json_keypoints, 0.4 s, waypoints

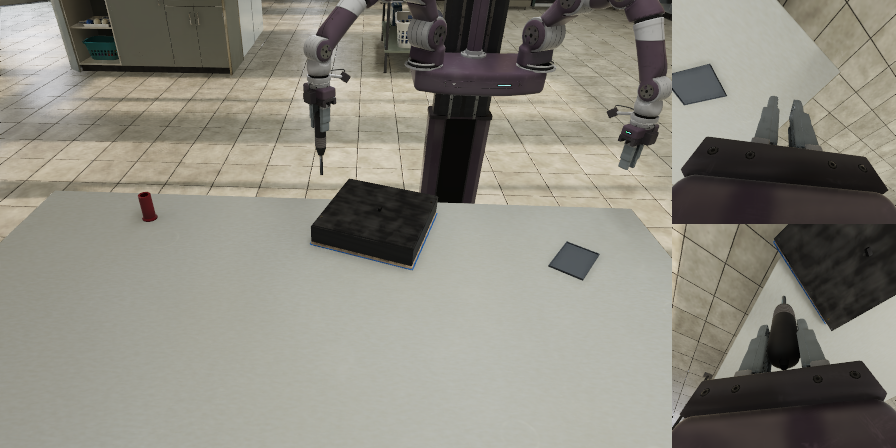R 382 -520 295, 0 1 -100, 71 70 0, 35. L 421 396 214, 1 0 -100, -50 87 0, 18. Base. Camera 1755 -395 877, -82 -5 -56, -6 100 0
{"right": {"points": [381.8, -520.9, 415.4, 362.0, -539.5, 295.4, 401.2, -501.1, 295.5]}, "left": {"points": [420.3, 395.2, 334.2, 411.7, 412.2, 214.2, 430.5, 379.2, 214.2]}, "base": [0.0, 0.0, 0.000]}

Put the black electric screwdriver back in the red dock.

{"right": {"points": [377.9, -541.3, 416.6, 361.4, -557.0, 296.6, 394.6, -526.8, 296.5]}, "left": {"points": [419.9, 395.1, 333.4, 411.1, 412.1, 213.4, 429.9, 379.1, 213.4]}, "base": [0.1, -0.1, 0.000]}
